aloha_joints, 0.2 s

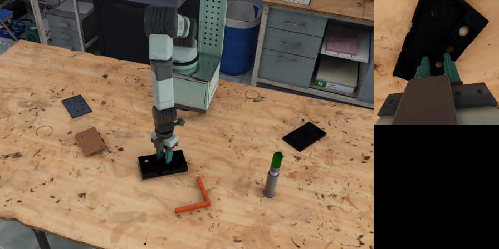R joints -6 52 5 121 -34 7 59, 384 35 36, 2 0 -100, -28 -96 0, 31. Camera 1398 423 1161, -72 -21 -66, -30 95 3
[-0.102, 0.907, 0.080, 2.119, -0.595, 0.121, 1.028, 0.32]

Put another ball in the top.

[-0.105, 0.907, 0.075, 2.122, -0.594, 0.121, 1.029, 0.33]
